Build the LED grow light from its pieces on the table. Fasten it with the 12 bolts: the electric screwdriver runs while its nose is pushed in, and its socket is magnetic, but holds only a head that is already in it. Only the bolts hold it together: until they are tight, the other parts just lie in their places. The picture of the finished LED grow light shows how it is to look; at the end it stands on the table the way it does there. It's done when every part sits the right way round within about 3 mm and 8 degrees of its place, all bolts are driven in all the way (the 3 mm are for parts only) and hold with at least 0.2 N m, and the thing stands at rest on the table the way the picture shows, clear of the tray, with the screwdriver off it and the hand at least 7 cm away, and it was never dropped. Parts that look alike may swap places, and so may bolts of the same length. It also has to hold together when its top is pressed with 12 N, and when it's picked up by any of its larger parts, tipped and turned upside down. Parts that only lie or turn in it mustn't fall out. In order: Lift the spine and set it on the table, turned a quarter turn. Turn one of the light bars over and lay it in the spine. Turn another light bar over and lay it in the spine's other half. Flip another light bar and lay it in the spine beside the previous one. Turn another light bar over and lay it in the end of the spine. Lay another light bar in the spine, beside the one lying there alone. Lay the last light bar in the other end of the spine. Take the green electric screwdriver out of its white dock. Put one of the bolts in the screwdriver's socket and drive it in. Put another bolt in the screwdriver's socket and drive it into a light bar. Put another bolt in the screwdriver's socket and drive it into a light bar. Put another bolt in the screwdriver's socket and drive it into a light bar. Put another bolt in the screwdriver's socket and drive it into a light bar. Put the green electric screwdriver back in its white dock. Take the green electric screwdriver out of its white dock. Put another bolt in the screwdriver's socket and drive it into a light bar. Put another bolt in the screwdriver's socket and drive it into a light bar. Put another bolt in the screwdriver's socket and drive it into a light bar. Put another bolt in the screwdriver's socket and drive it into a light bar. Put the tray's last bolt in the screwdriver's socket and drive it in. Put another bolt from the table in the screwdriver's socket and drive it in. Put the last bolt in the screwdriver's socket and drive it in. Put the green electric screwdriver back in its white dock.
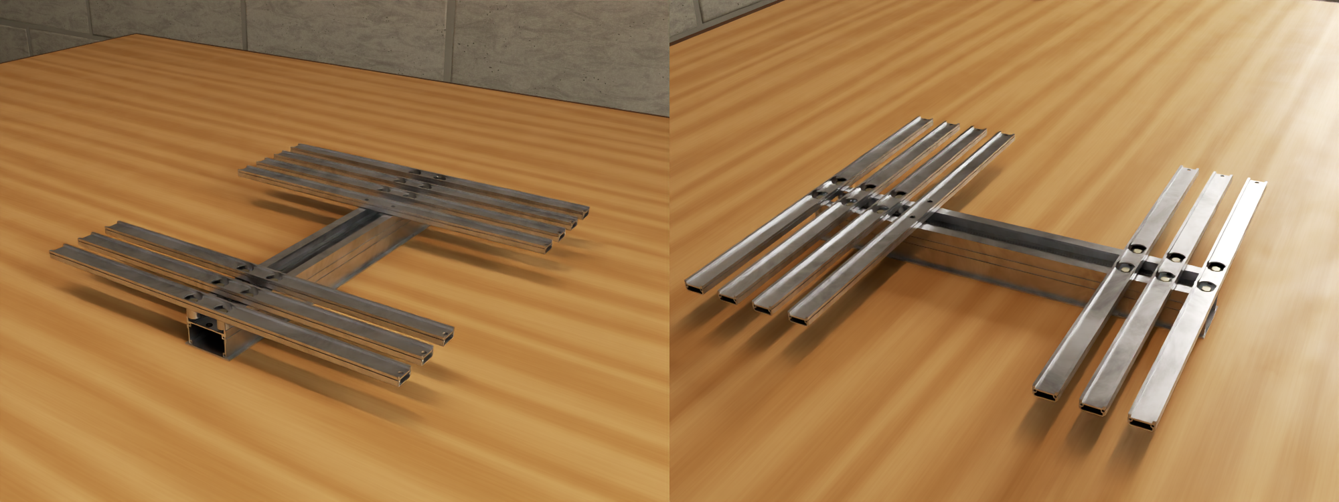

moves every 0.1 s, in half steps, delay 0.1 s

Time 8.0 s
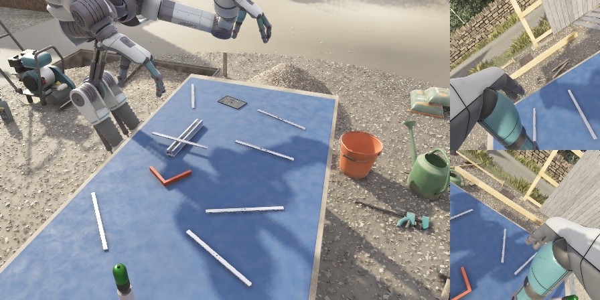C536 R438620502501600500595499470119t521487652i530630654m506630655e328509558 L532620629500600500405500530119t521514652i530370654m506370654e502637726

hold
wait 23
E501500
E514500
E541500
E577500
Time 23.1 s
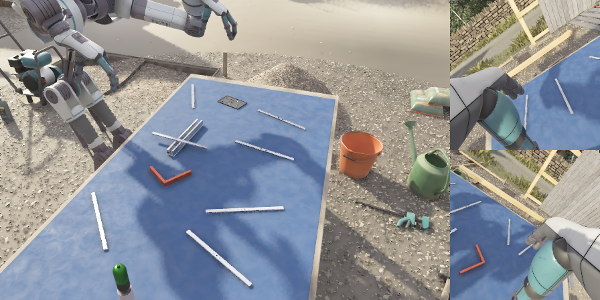C536 R401620509501600500595499469119t521487652i530630654m506630655e291509565 L495620635500600500405500530119t521514652i530370654m506370654e465637732

hold
R500500500500500498500
R500500498501500496500
R501500496501500494500
R503498494502500490500e482512489
R505498495500500488500
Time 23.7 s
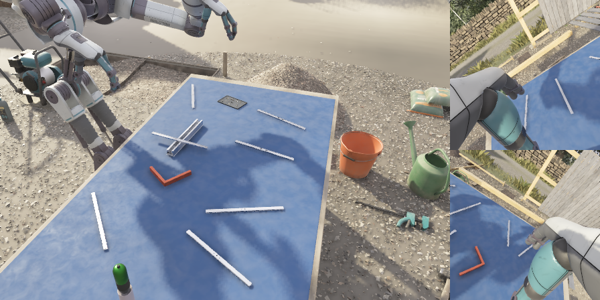C536 R401619508505600501595496470119t521487652i530630654m506630655e288511563 L495620635500600500405500530119t521514652i530370654m506370654e465637732

R505498495500500486500
R505500493501500482500e461532477
R506498491502500480500
R506498489502500478500e454542472
R510498490500500478500
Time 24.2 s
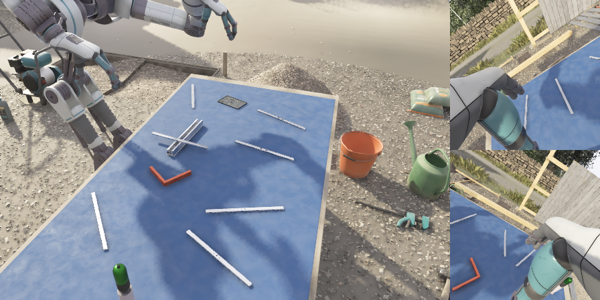C536 R403619506520598501593481469119t521487652i530630654m506630655e278519558 L495620635500600500405500530119t521514652i530370654m506370654e465637732

R512500488500502476500
R514502488501502474500e452562463
R516502489501504474500
R517504487500506476500
R520506489500506476500
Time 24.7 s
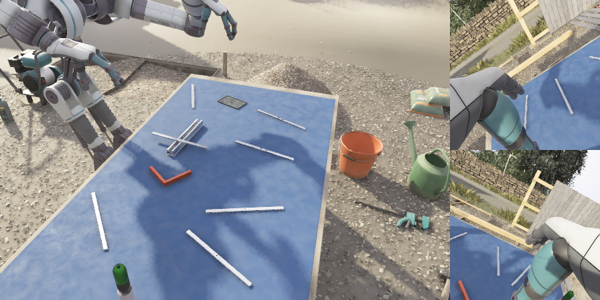C536 R407619504539592501587464467119t521486652i530630654m506630655e267534549 L495620635500600500405500530119t521514652i530370654m506370654e465637732

R522510492500506476500
R527512495500506476500
R531514497502506478500e475592455
R534516502503506482500e484594454
R539520509502508486500
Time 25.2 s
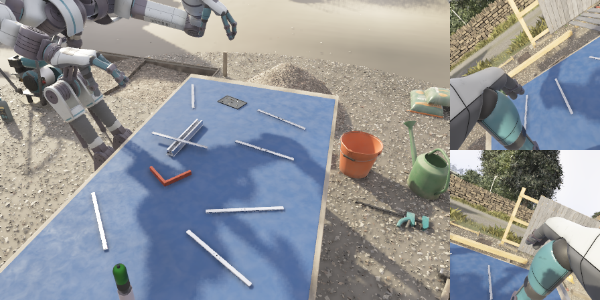C536 R415621502557582499576447462119t521486652i530630654m506630655e259556537 L495620635500600500405500530119t521514652i530370654m506370654e465637732

R544524516502506488500e501602451
R549528523502506490500e511606451
R549528523503504494500e518600456
R548536527504504499500e528592458
R547542531506504503500e533586461
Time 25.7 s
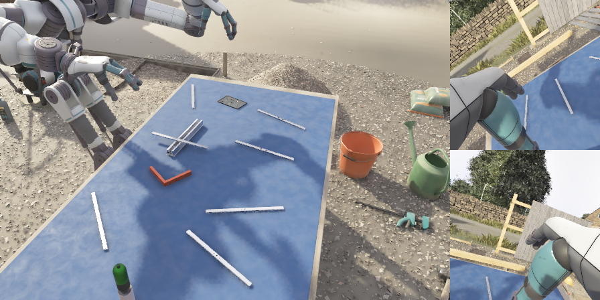C536 R427628507562578499570444457119t521486652i530630654m506630655e263580526 L495620635500600500405500530119t521514652i530370654m506370654e465637732

R547546535505504507500e541580465
R544556540506504513500e546574468
R543554546503500517500e552566471
R539550554503498519500
R538550560502494521500e559552474
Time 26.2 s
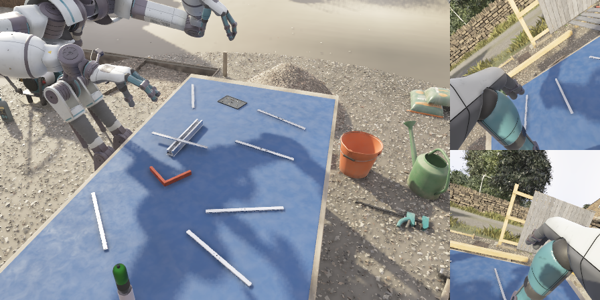C536 R438641518553585502576454454119t521486652i530630654m506630655e275598518 L495620635500600500405500530119t521514652i530370654m506370654e465638732

R535546567500492522500 Le497496504
R534540573500488522500
R529534574498486522500
R525536576498484524500
R519528575496482524500e566522485
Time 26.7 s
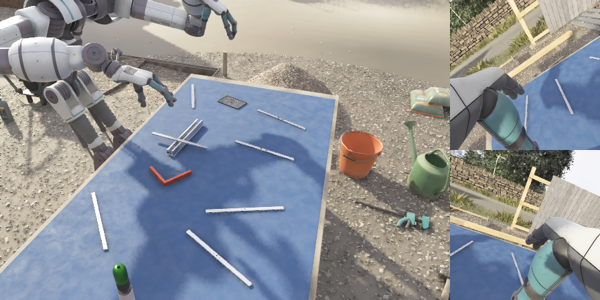C536 R444651534537593506586468461119t521486652i530630654m506630654e291608513 L495620635500600500405500530119t521514652i530370654m506370654e465637732

R516522572496480524500
R512518571494480523500e563502489
R506524570494480523500
R505510562493480519500e556496494
R502508557495480519500
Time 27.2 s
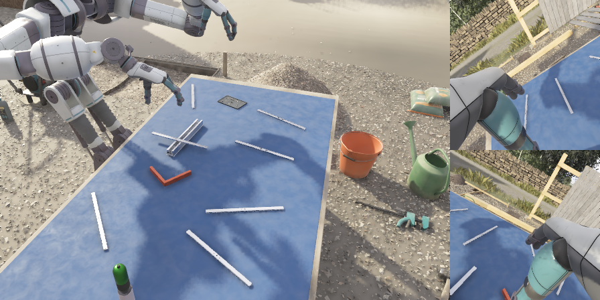C536 R447657553516599505597485479119t521486652i530630654m506630654e306610510 L495620635500600500405500530119t521514652i530370654m506370654e465637733

R498508546495484517500
R497504542495486515500e539494497
R496504536494486513500
R497502530494488509500
R498502522497490508500
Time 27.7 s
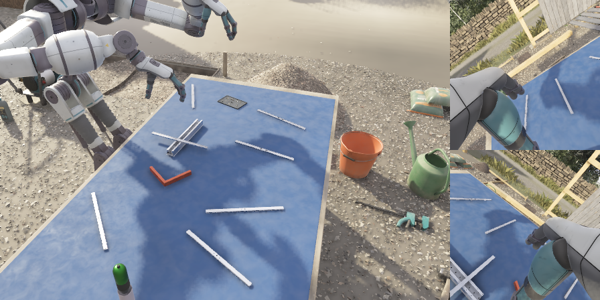C536 R446658562504600501600496491119t521486652i530630654m506630654e315609510 L495620635500600500405500530119t521514652i530370654m506370654e465637732

R497502516499494506500
R498500510499496506500
Re506492501
R500500502 Le498500500
hold
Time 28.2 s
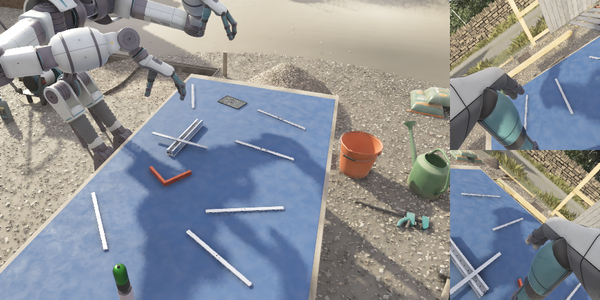C536 R445658565500600500600500495119t521486652i530630654m506630654e318608510 L495620635500600500405500530119t521514652i530370654m506370654e464636733

hold
hold
hold
hold
hold
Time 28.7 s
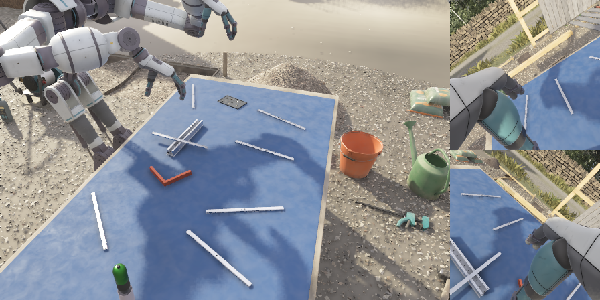C536 R445659565500600500600500495119t521486652i530630654m506630654e318609510 L495620635500600500405500530119t521514652i530370654m506370654e465637732

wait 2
L497502493
L487506479500502498500e503492496
Re498492500 L476512461499504496500e505482495
L467518445499504496500e507474493
L455528433497506495500e508468489
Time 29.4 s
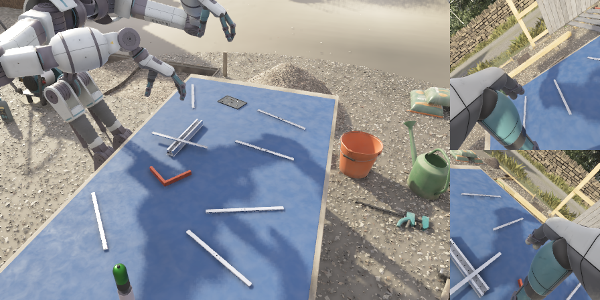C536 R445658566500600500600500495119t521486652i530630654m506630654e318608510 L491622628502600500405502532119t521514652i530370654m506370654e465634731

L446538425497506495500e508464489
L438550424497508495500e508460487
L434560425498508498500e506456487
R500500500 L431572433498508500500e506454487
L431576443498506502500e506452489
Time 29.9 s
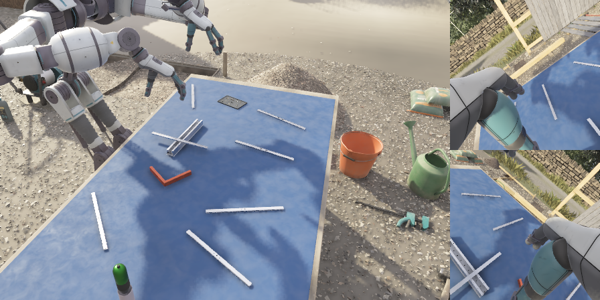C536 R445658565500600500600500495119t521486652i530630654m506630654e318607510 L476635610506600499408506538119t521514652i530370654m506370654e467623727

L434584458499506504500e506456491
L442582469499504506500e503458492
L453578481501502506500e503462496
L459570491501500506500e503468496
L470556499501500506500e502474498
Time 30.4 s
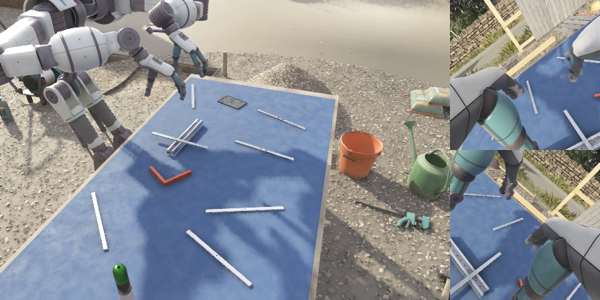C536 R445659565500600500600500495119t521486652i530630654m506630654e318608510 L462655603503600500408502540119t521514652i530370654m506370654e468613725

L480540500e502480500
L489522502499500504500
L494510501
hold
L500500500
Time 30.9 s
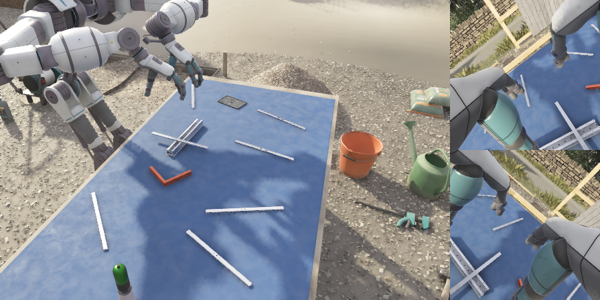C536 R445658565500600500600500495119t521486652i530630654m506630654e318608510 L459661603500600500408500540119t521514652i530370654m506370654e469611725

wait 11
L500504500t500497501i500503501m500503500
L500512500t500494501i500507501m500507500
L500530500t500491501i500509501m500510500e498510498
L500550500t500490500i500509500m500511500
L500570500t500490500i500509500m500510500
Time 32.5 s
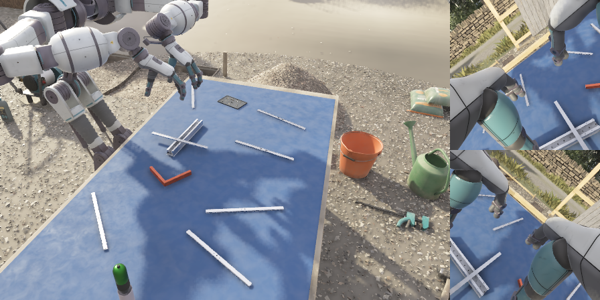C536 R445658565500600500600500495119t521486652i530630654m506630654e318608510 L459665603500600500408500540106t522505653i530380655m506379654e468613725

L500592500t500490500i500510500m500510500e496548499
L500602498t500489500i500510500m500510500
L500608498t500495500i500508500m500505500
L500610498t500496500i500503500m500505500e491558496
L500610500500500500500t500497500m500501500
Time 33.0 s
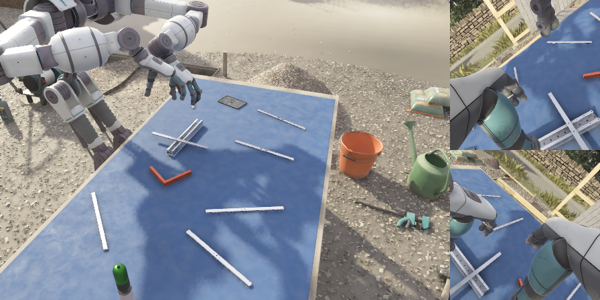C536 R445659565500600500600500495119t521486652i530630654m506630654e318608510 L459689602500600500408500540078t522492653i530394655m506392654e467627725

L500602500t500487500i500506500m500504500e489550496
L500590502t501478498i500514499m500508499
L500568500t501478498i500515499m500510499
L498552502t499510500i500495500m500498500
L498530500e497512495
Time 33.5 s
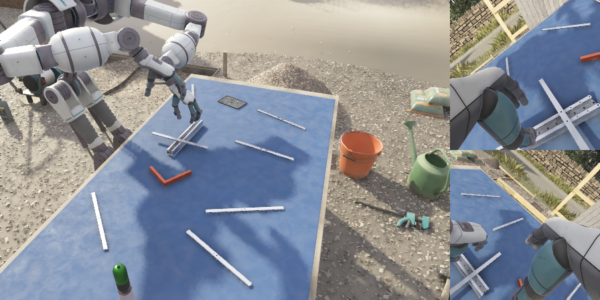C536 R445659565500600500600500495119t521486652i530630654m506630654e318608510 L459712602500600500408499540048t522472652i530406654m506401654e464639724

Lt499516501i500490500
hold
hold
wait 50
L500502500
L500506500
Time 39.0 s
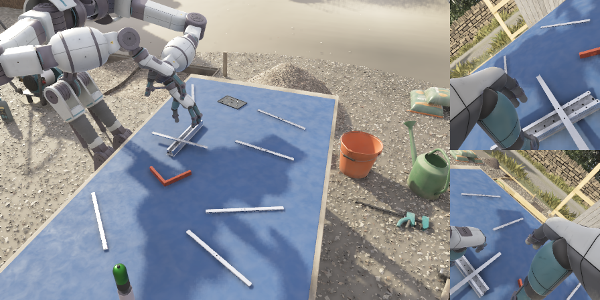C536 R445658565500600500600500495119t521486652i530630654m506630654e318608510 L459714602500600500408500540072t521488653i530396654m506396654e464639724

L498514498
L497526495
L497538493500498498500
L495546493
L495550493t500498500i500502500m500502500e490524486
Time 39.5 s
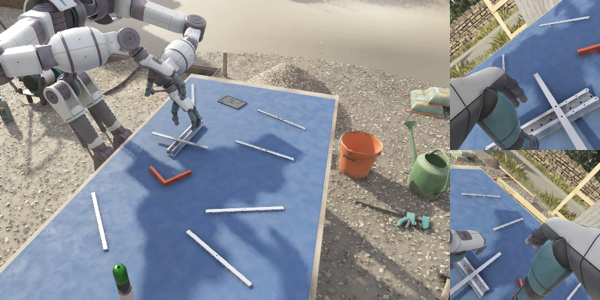C536 R445659565500600500600500495119t521486652i530630654m506630654e318608510 L459721601500600500408500539072t521488653i530396654m506396654e463644722

L497546495t500496500m500501500
L496540497t501491500i500505500m500502500
L496534499t501481498i500511499m500506499
L500526500t501479497i500514499m500508499
L500524500t501479496i500515498m500510499
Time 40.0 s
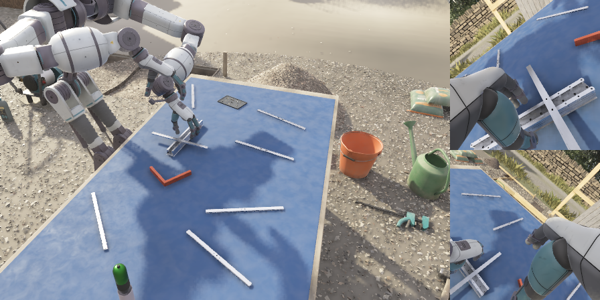C536 R445659565500600500600500495119t521486652i530630654m506630654e318608510 L458730600501600500408500539050t522474652i530405654m506401654e461649720

L500522500t499511502i500495501m500501501
L502516500t499517502e498502498
L502510500t499519502i500490501
Lt500506500i500497500
Lt500499500m500499500
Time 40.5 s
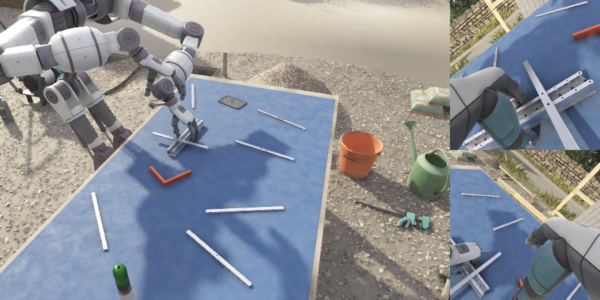C536 R445659565500600500600500495119t521486652i530630654m506630654e318608510 L458734601501600500408500539061t521484653i530402655m506403654e460650720

hold
hold
L500500500
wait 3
Lt500498500i500502500m500502500
Lt500495500i500505500m500505500
Lt500495500
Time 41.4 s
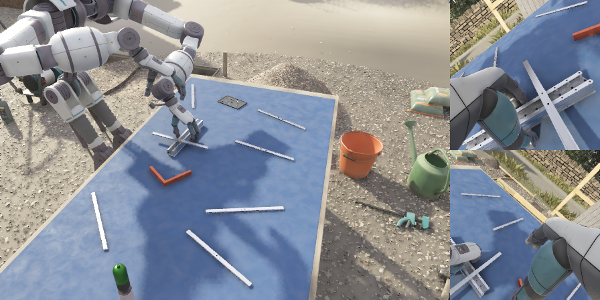C536 R445658565500600500600500495119t521486652i530630654m506630654e318608510 L458734601501600500408500539052t521478653i530406655m506406654e460650720

Lt500495500i500505500m500505500
Lt500496500i500505500m500505500
Lt500496500i500505500m500505500
Lt500496500i500505500m500505500
Lt500496500i500505500m500505500
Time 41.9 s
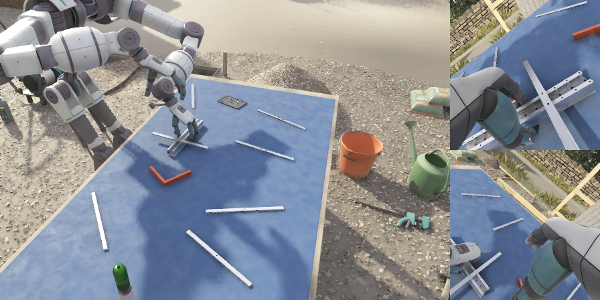C536 R445659565500600500600500495119t521486652i530630654m506630654e318608510 L458734601501600500408500539038t522472653i530414655m506414654e460650720

Lt500496500i500505500m500505500
Lt500495500i500502500m499500500
Lt500495500i500499500m500499500
Lt500495500i500499500
Lt501489497i500510498m500506498
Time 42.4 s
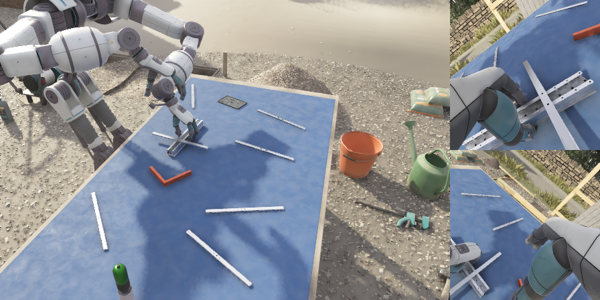C536 R445658565500600500600500495119t521486652i530630654m506630654e318608510 L458734601501600500408500539031t522466654i530415655m506414655e460650720

Lt502477493i500519495m500511497
Lt503468488i500525492m500514495
hold
Lt503467488i499524492m501513496
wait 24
L500498500
L500494500
L500490500
L500482500
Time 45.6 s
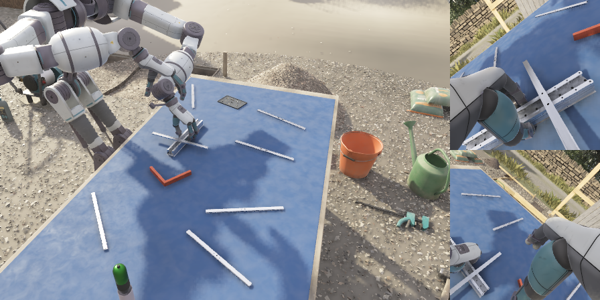C536 R445659565500600500600500495119t521486652i530630654m506630654e318608510 L458734601500600500408500539028t522466653i530417654m506417654e460650720

L500476500
L502464502500504500500
L503456505500508500500
L505446509500514500500e516458523
L508438514500520500500
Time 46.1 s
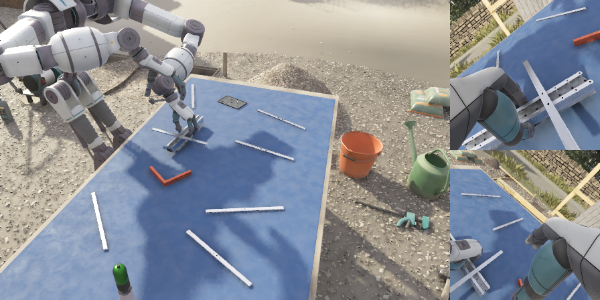C536 R445659565500600500600500495119t521486652i530630654m506630654e318608510 L458726601501600500409501543028t522466653i530417654m506417654e462645723

L513428519500528500500
L516424525500534502500e518434558
L517428527500540502500
L517434527500542502500
L515452529500542502500e508446560
